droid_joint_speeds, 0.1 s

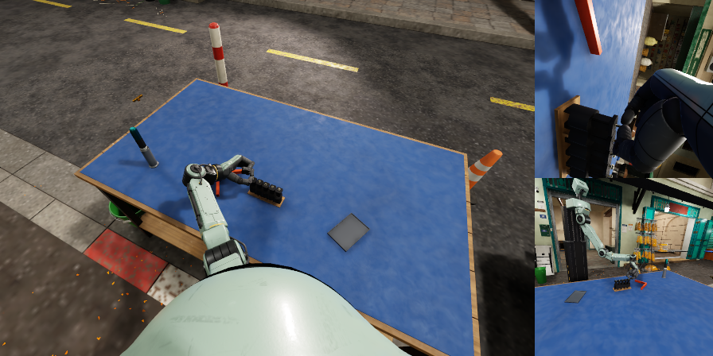R joints -20 29 63 -65 -83 15, 695 -9 99, -18 -83 -53, 98 -21 0, 0, tips 22 45 129, 24 68 131, 8 52 87, -13 49 78. Torso joints 649. Base. Camera 104 -7 862, 61 -6 -79, -10 -100 0

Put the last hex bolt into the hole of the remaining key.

[0.00, 0.00, 0.00, 0.00, 0.00, 0.00, 1.00, 0.000, 0.000, 0.000, 0.000, 0.000, 0.000, 0.000, 0.000, 0.000, 0.000, 0.000, 0.000, 0.000, 0.000, 0.000, 0.00]
